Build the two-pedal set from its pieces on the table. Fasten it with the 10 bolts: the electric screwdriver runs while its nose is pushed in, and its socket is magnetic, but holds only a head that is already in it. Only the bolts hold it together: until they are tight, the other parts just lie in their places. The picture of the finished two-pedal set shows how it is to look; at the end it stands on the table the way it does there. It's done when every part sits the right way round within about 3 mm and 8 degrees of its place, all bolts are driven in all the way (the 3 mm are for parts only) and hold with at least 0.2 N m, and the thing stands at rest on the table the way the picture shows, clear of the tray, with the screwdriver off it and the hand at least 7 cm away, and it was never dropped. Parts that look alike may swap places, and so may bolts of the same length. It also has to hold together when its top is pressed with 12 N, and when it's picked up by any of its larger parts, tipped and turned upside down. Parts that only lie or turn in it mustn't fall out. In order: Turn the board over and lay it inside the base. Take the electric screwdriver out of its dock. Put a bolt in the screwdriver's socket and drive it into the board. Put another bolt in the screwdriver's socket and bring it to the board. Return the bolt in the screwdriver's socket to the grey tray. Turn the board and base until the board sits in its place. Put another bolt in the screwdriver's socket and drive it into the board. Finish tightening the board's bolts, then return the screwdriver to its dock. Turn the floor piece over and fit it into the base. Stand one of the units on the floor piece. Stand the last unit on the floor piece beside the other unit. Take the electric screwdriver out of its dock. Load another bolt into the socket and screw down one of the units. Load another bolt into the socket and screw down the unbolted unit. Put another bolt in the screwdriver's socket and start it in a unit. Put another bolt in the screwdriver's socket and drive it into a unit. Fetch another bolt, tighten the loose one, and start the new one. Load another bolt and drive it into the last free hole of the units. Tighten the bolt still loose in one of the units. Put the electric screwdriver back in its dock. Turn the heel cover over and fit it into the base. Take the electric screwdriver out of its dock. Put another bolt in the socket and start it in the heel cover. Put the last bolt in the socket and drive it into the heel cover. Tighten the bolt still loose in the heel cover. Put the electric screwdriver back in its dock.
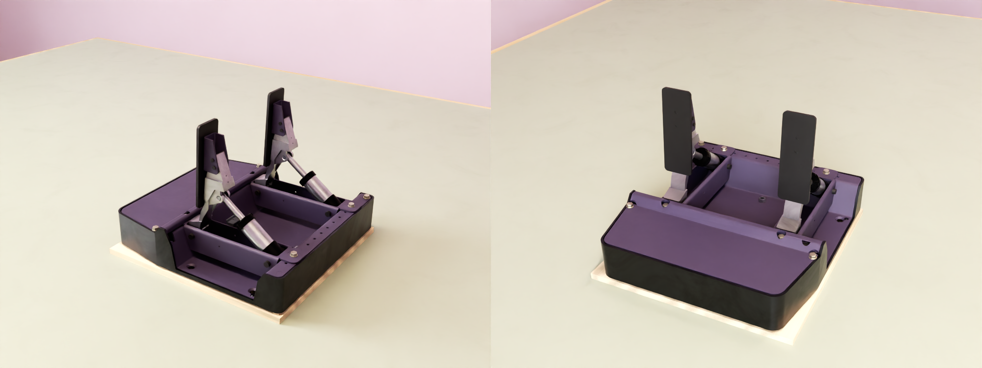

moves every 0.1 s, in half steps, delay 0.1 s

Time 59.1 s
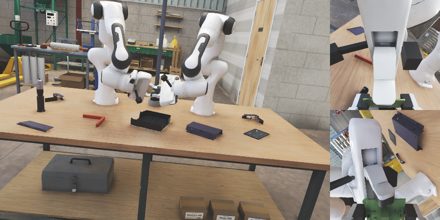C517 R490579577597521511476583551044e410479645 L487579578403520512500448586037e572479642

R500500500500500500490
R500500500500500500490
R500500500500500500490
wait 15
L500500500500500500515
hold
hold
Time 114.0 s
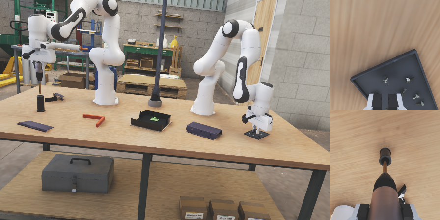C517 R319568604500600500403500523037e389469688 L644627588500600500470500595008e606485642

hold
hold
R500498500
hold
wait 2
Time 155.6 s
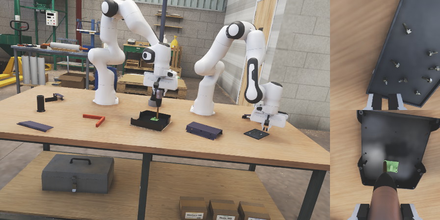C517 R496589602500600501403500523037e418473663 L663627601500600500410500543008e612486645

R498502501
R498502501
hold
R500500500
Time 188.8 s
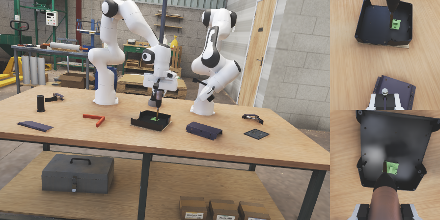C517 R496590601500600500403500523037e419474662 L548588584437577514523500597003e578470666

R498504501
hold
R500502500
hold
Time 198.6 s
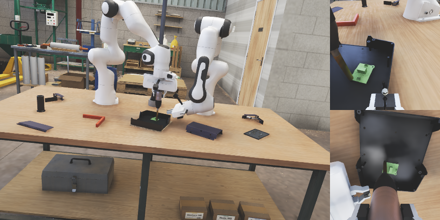C517 R496592601500600501403500523037e419474661 L511619617407535515516500599003e565485635

L500504500
hold
L500502500
L500502500
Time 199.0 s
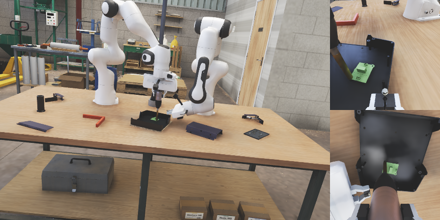C517 R496592601500600501403500523037e419474661 L511620617407535515516500599003e565485634

L501504502
hold
L498502501
L498502501
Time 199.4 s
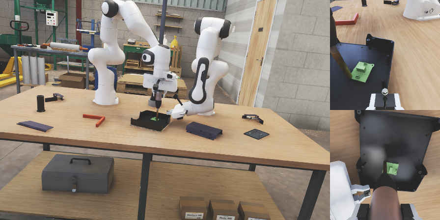C517 R496592601500600501403500523037e419474661 L511620617407535515516500599003e565486634

hold
L500502500
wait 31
L502500499
L504498499
L508496497
R500496500 L512492498
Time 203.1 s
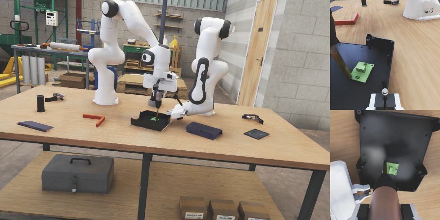C517 R496592601500600501403500523037e419474661 L511621617407535515517500599003e564486634

R500492500 L520488497
R500486500 L530484494
R502476499499500498500 L542482492
R506468498498500494500 L549478489
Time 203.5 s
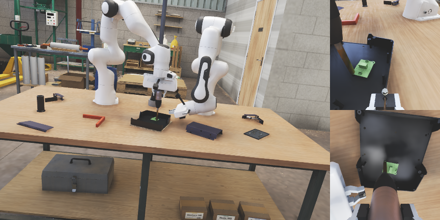C517 R496591601500600501403500523037e419474662 L514619617407535515516500599003e567484636

R513456494495500487500 L550476480501502496500
R519444489495500479500 L549472470499502492500
R524436485494500470500 L542470458497502486500
R530432483492500465500 L537466449495502480500
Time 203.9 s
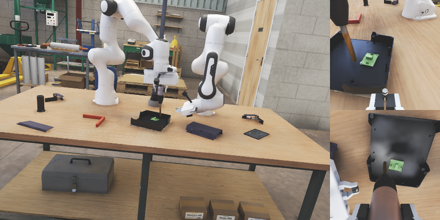C517 R498582600510599498403510522037e415472667 L526613613409537516517500599003e572480641

R534428482489502462500 L530462441494504477500
R538426481489502462500 L530458439493504475500
R541426479491500461500 L532458440493504475500
R546430480491500461500 L537456441493504475500
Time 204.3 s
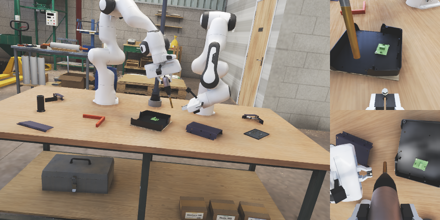C517 R506567597537592491410538521037e412470674 L534605601416552516519500598003e575475652

R545442482490500465500 L538454444495504474500
R541454484492500471500 L539450448493502475500
R533468484495500480500 L539452459493502475500
R524480490498502488500 L537456466495504479500
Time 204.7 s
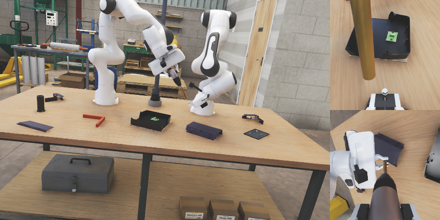C517 R515555593559579486423561518037e412470674 L542595589428567516521500598003e577471660

R513490495497502492500 L528468477497502484500
R506496498499500496500 L519480487499502490500
L509490495498502494500
hold
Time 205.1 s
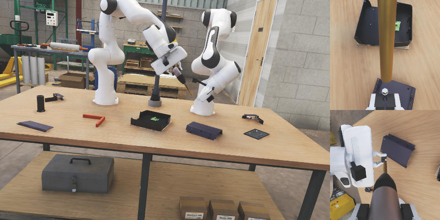C517 R518552591564575484427566517037e413470673 L548588584437576515523500597003e578470666

hold
hold
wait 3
L500500500500500500497
hold
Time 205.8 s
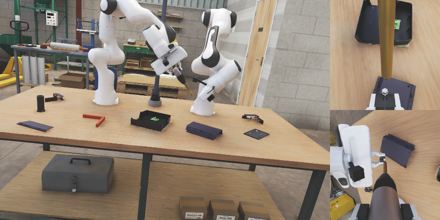C517 R518552591564575485427566517037e413470673 L549588584438577515523500597003e578470667

hold
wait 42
R502500499
R505502496
R509504495
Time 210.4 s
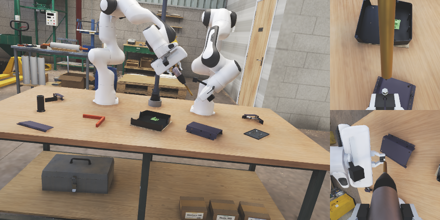C517 R518552591564575485427566517037e413470673 L549588584438577515523500597002e578470667

R511506496
R510508499
R506508500
R504504499 L500498500
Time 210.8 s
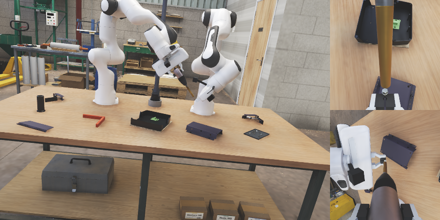C517 R521554590564575485427566517037e415471671 L549588584438577515523500597002e578470667

R504502499
hold
hold
hold
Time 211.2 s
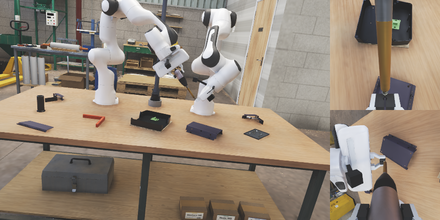C517 R521555590564575485427566517037e416471670 L549587584438577515523500597002e578470667

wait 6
R502500499
hold
R504502499
hold
R502502499
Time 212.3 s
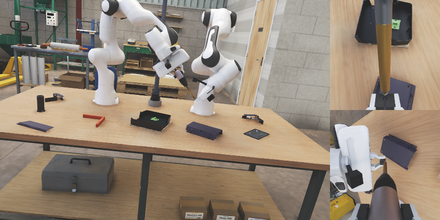C517 R522555590564575485427566517037e416472669 L549587584438577515523500597002e578470667

R502500499
R503502501
R503502501
R504504501
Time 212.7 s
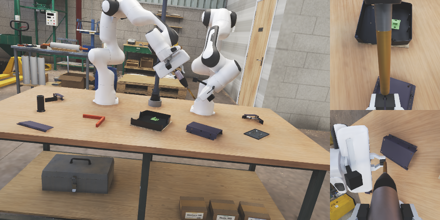C517 R522556590564575485427566517037e417472669 L549587584438577515523500597002e578470667

R504506499
R506508500
R506508500
hold
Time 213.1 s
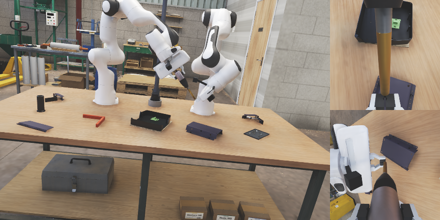C517 R523557589564575485427566517037e417472668 L549588584438577515523500597002e578470667

R504506501
R506506500
R506506500
R506506500
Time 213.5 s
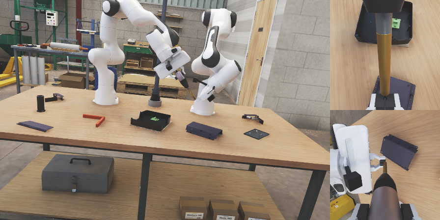C517 R523557589564575484427566517037e418472668 L549588584438577514523500597002e578470667

hold
hold
R503502501
R503500501
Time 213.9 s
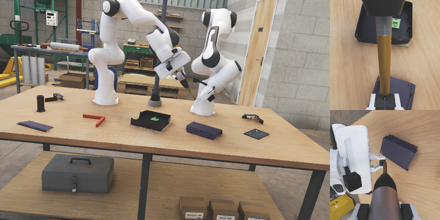C517 R524558589564575485427566517037e418472667 L549588584438577515523500597003e578470666

R501498502
hold
R502500499
R502500499
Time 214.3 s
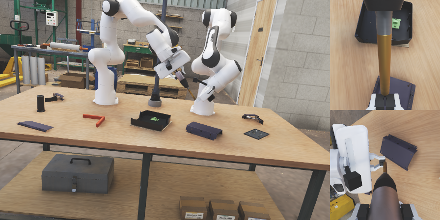C517 R523557590564576484426566517037e417472668 L549588584438577514523500597002e578470667

hold
hold
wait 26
L496500501500500500514
L496500501500500500509
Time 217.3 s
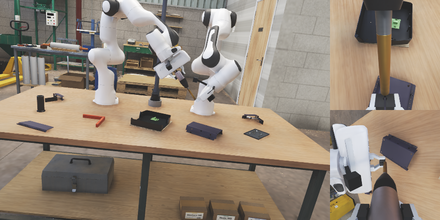C517 R523557589564576485426565517037e417472668 L549588584438577515523500597002e578470667

hold
hold
hold
hold
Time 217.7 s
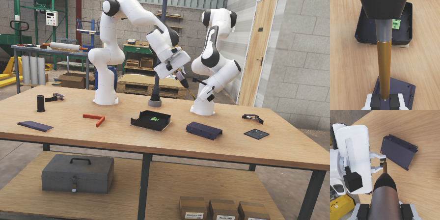C517 R523557589564575485427566517037e418472668 L548588584438577515523500597011e578470667

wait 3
L503502501
L506506498
R496494501 L506506498
R492492501 L502504499
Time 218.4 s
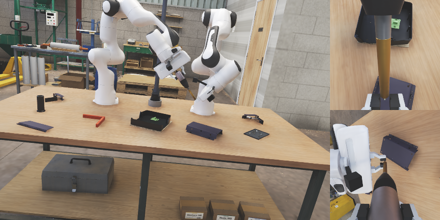C517 R523557589564575485427566517037e418472668 L549588584438577515523500597011e578470666

R488488502 L504508501501500502500
R485490505501500502500 L509518501501500502496
R477494512503500508500 L503528508502498506500
R469508519503500514500 L488534519501498510496
